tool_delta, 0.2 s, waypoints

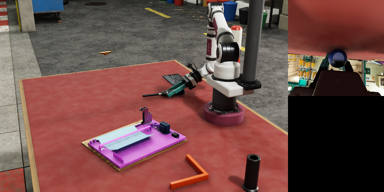R 113 680 1663, -86 47 -20, 22 0 -97, 29. Camera 1456, -1 38 92, 100 2 0

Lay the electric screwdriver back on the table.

R500500500500499500515
